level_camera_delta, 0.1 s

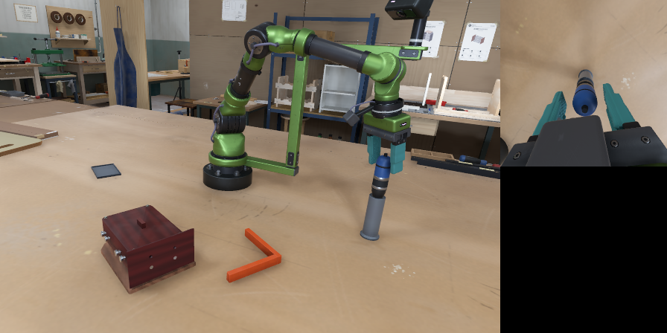R 335 249 742, 20 98 8, 41 -1 -91, 59. Camera 450, 2 35 94, 100 -5 0

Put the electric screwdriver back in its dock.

R501470501500500500500
